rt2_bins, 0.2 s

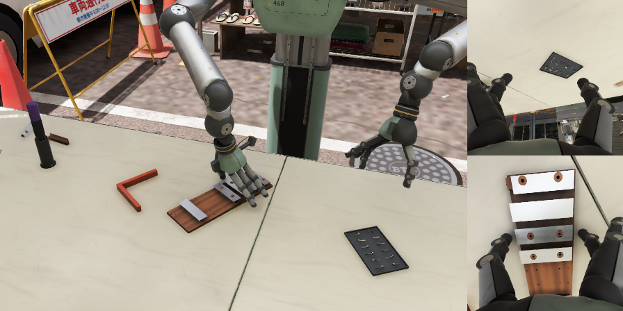R 548 -65 26, -20 15 -97, 54 84 2, 112, tips 0 -67 145, 23 100 132, 0 63 147, -23 99 132. L 524 329 142, 40 -15 -91, 52 85 9, 111, tips 0 66 145, 23 -103 129, 0 -63 147, -23 -102 129. Base. Camera 1524 217 808, -80 -24 -56, -29 96 1

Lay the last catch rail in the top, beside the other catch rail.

0 128 128 138 128 128 128 30 128 129 129 128 128 128 128 128 128 128 128 128 128 128 128 128 128 128 30 128 128 128 128 128 128 128 128 128 128 128 128 128 128 128
